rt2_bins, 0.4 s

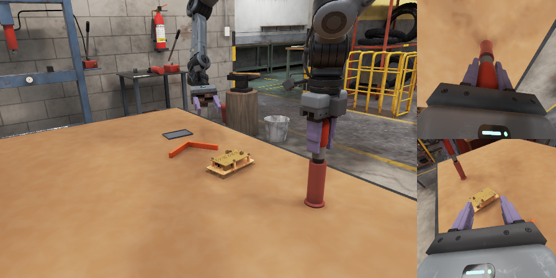R 322 -141 159, 29 88 -38, 95 -32 0, 60. L 290 302 153, 0 0 -100, -100 -2 0, 34. Base. Camera 819 714 400, -47 -82 -33, -86 51 -4

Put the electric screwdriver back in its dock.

0 128 128 128 128 128 128 93 128 128 128 128 128 128 85 128 128 128
